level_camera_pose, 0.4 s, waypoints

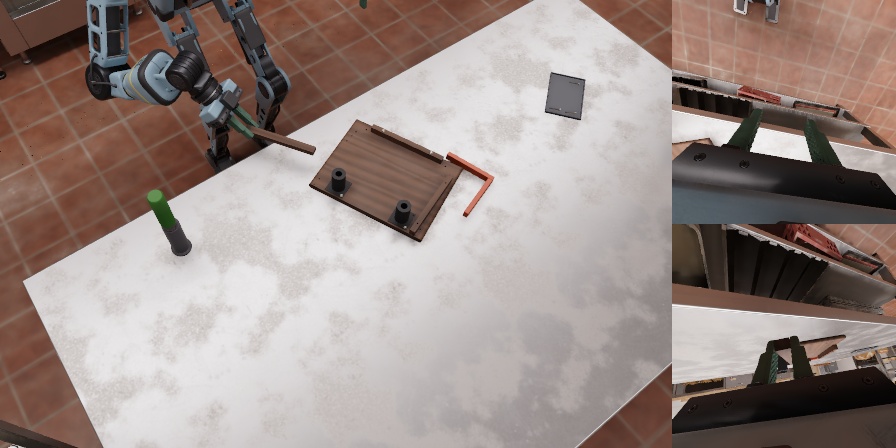R -204 1136 894, 66 71 -25, 37 -1 93, 19. L 108 1030 1250, 0 100 0, 81 0 58, 60. Base. Camera 1961, 1 88 48, 100 -1 0
R449784474566571475537499593019 L527757563500600500581500558060 B500500500

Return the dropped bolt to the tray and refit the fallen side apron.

R449780473566571475537499593000
